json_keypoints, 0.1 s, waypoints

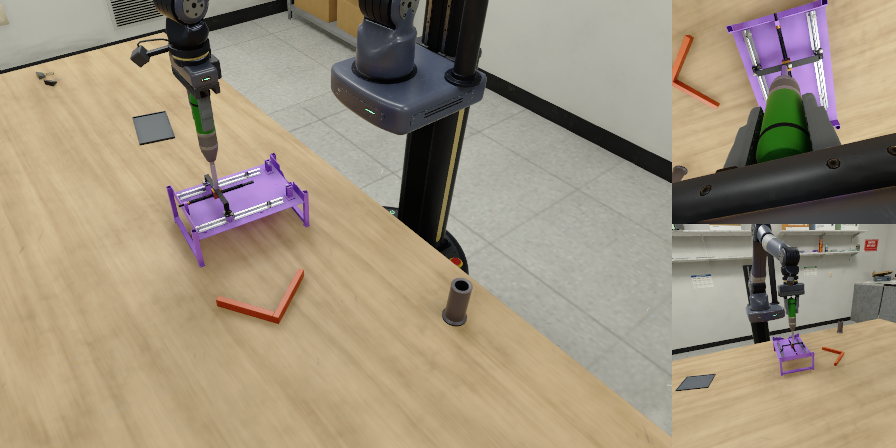R 583 72 292, -1 0 -100, -7 -100 0, 37. Base. Camera 928 939 842, -45 -59 -67, -80 60 1
{"arm": {"points": [583.3, 72.3, 412.0, 584.6, 100.2, 291.9, 580.7, 43.7, 292.1]}, "base": [0.0, 0.0, 0.000]}

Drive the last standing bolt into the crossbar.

{"arm": {"points": [582.8, 73.9, 409.4, 583.4, 83.1, 289.3, 581.9, 63.1, 289.4]}, "base": [-0.1, -0.5, 0.000]}
